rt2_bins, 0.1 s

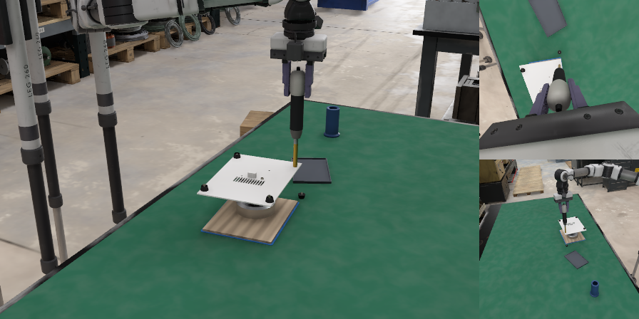R 848 -65 276, 0 1 -100, 98 18 0, 34. Base. Camera 1331 -1240 670, -43 81 -40, 88 47 -1

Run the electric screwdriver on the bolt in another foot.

0 128 128 126 128 128 128 254 128 128 128
